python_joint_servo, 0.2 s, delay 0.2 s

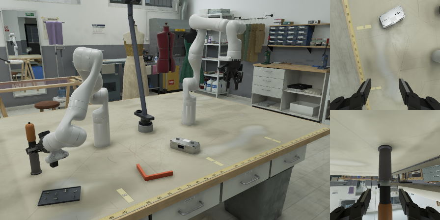R joints -26 57 12 86 36 88 33, 249 -694 136, -88 -23 -42, 25 -97 0, 59. L joints 18 14 15 84 -4 82 -85, 471 276 341, 0 -1 -100, -99 14 0, 59. Camera 1424 -866 599, -78 56 -27, 58 81 0
right.servo_j([-0.454, 0.997, 0.202, 1.495, 0.623, 1.532, 0.571])
right.gripper.move(0.059)
left.servo_j([0.322, 0.248, 0.263, 1.470, -0.070, 1.437, -1.487])
left.gripper.move(0.059)

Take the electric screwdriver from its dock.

right.servo_j([-0.491, 0.966, 0.220, 1.594, 0.660, 1.449, 0.558])
